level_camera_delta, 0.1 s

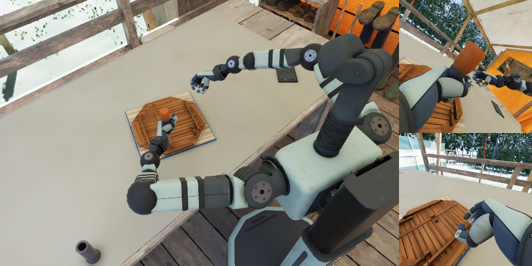R -47 853 891, -49 72 -49, -69 2 72, 5, tips 14 26 91, 15 53 92, 5 36 62, -8 34 55. L -106 828 719, 85 -4 53, 53 -1 -85, 0, tips 29 -53 87, 17 -31 58, 5 -30 58, -8 -28 53. Base. Camera 994, -3 79 62, 100 4 0

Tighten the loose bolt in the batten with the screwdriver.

R500500500500500500499t500501500i500500500m500500500r500500500 L501501500500500500501t499498498i501492488m500491490r500490493 B500500500
